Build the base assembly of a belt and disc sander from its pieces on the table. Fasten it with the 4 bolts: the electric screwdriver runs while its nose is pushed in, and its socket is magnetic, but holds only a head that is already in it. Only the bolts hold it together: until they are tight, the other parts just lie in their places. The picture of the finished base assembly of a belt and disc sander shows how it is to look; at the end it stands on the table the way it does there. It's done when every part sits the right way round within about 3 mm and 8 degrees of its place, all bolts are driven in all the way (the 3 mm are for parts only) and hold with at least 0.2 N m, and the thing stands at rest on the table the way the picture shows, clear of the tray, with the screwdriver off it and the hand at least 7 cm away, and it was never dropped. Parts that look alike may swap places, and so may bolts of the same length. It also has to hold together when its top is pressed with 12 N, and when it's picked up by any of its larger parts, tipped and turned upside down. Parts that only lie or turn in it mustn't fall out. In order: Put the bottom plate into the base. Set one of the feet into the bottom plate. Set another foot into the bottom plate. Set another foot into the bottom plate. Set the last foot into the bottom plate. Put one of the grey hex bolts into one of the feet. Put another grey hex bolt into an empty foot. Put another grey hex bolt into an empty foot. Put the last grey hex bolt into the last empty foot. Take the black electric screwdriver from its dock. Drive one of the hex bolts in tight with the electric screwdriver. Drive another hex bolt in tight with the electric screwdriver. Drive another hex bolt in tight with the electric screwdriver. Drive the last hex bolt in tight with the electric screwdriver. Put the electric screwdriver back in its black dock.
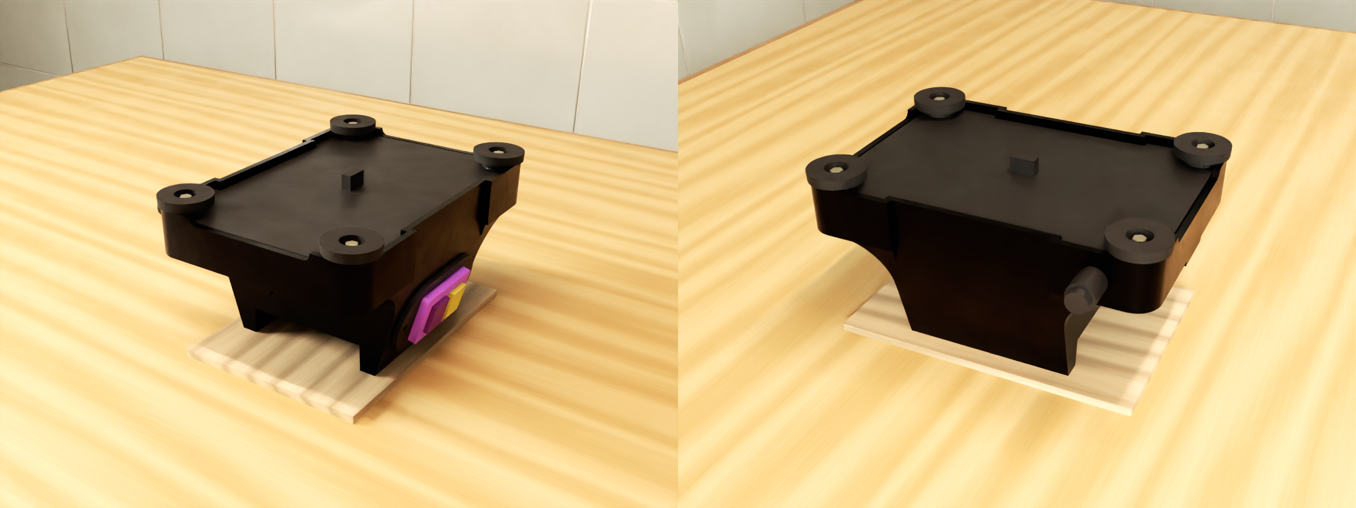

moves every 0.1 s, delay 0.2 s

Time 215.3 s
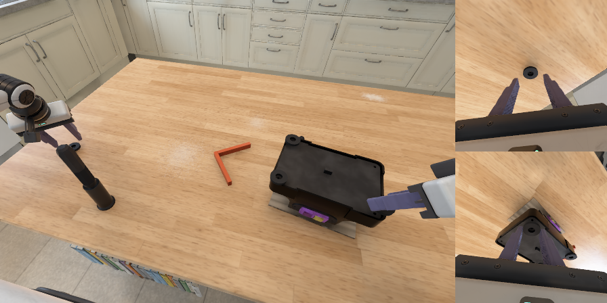C547 R577598309489591540404500473039e634543225 L367626379479591536414500449058e375547282 E515547

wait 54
R500504501
R499509503500500499500
R499512502
R500512500
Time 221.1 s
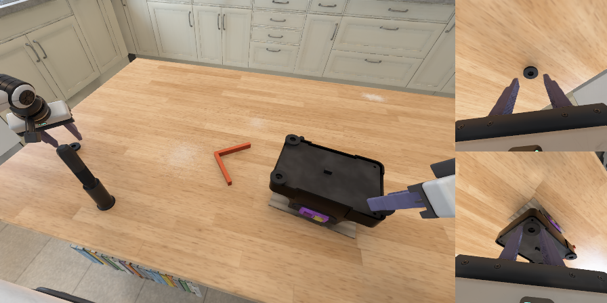C547 R577600310489591540404500473039e633544226 L367626379479591536414500449058e375547282 E515547

R501509499
R501507498
hold
hold
